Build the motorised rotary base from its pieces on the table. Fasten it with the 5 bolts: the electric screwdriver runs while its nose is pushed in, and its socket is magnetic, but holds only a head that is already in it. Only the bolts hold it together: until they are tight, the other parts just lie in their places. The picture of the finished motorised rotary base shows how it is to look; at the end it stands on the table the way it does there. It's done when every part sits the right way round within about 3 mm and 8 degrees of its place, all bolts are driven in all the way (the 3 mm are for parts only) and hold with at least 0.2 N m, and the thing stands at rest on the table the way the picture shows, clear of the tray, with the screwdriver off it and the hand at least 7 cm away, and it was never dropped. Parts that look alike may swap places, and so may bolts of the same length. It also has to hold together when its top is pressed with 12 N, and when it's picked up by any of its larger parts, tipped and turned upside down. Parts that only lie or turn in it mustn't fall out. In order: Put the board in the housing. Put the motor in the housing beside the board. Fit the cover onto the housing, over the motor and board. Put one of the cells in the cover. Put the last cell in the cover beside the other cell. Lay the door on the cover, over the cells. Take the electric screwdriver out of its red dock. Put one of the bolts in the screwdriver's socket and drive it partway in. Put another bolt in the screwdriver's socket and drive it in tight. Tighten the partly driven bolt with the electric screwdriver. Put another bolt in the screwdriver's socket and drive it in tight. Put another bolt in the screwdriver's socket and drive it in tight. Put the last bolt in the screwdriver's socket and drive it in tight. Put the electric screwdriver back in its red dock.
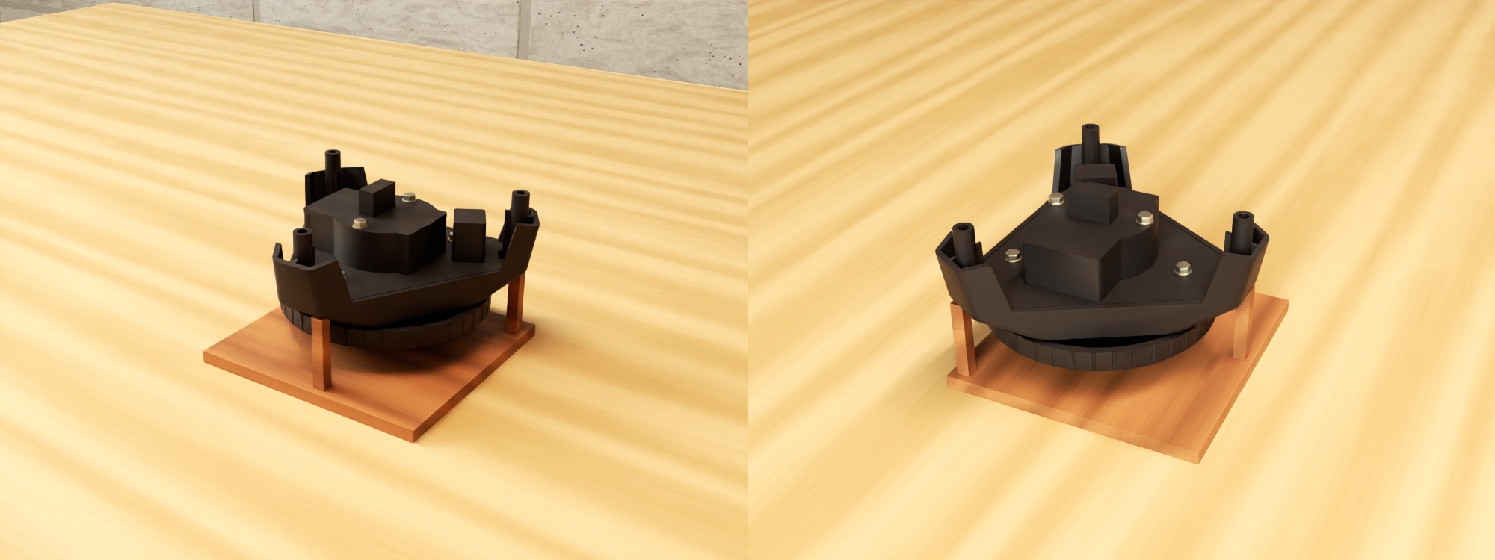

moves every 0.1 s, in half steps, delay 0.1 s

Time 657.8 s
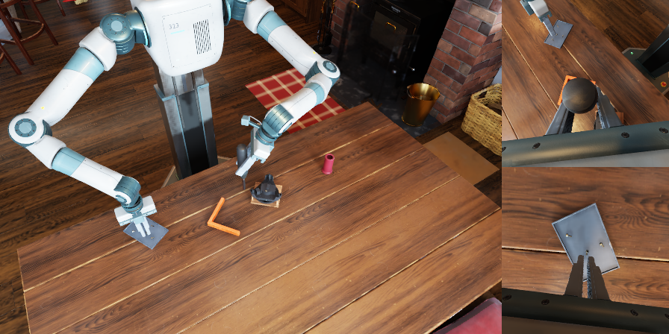C548 R395797430500600501590500544008e326690458 L484744463450587500500500600037e561697536

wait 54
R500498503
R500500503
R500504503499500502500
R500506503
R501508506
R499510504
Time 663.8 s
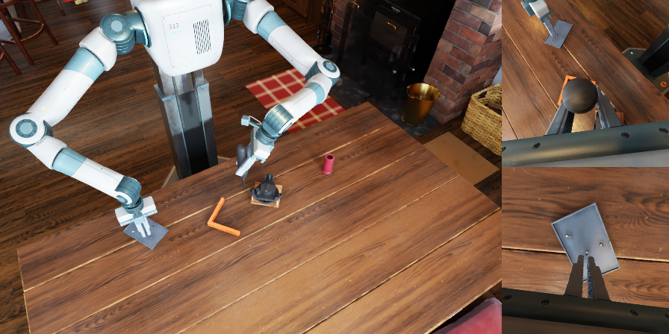C548 R395798430499600501590500544008e326691458 L484744463450587500500500600037e561697536

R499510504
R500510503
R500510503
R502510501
